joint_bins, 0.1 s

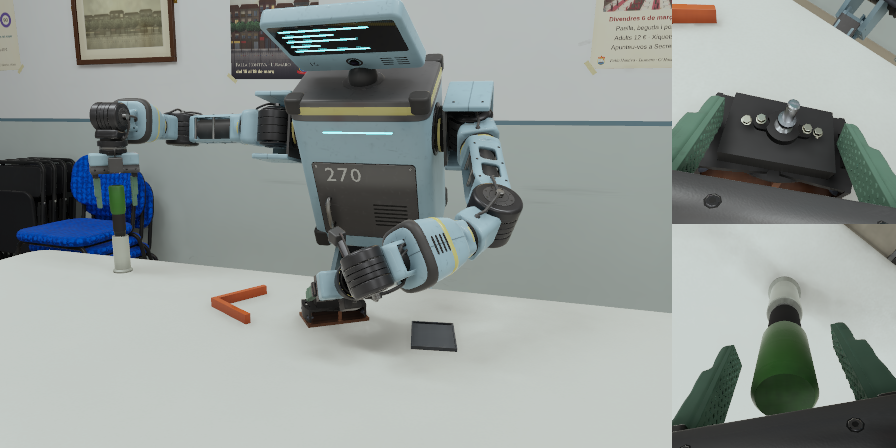R joints 129 105 -93 112 -90 98 141, 315 -576 178, -1 -1 -100, -71 70 0, 70. L joints 89 17 -74 59 123 -99 76, 454 40 52, -73 -51 -46, -57 82 0, 87. Torso joints 386. Base. Camera 1408 363 397, -93 -31 -20, -32 95 0

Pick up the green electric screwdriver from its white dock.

128 128 128 128 128 128 128 162 128 128 128 128 128 128 128 203 128 128 128 128
